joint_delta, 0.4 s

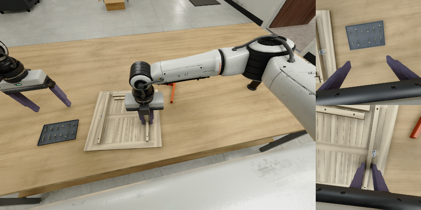R joints 80 17 -99 96 -101 80 -90, 414 -26 30, 0 0 -100, -15 -99 0, 24. L joints 72 49 -72 76 -102 92 -156, 537 354 85, 0 0 -100, 1 100 0, 115. Torso joints 336. Base. Head -12 55. Camera 141 -15 535, 56 -12 -82, -21 -98 0

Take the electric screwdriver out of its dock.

R546509536526548545506500 B500500500
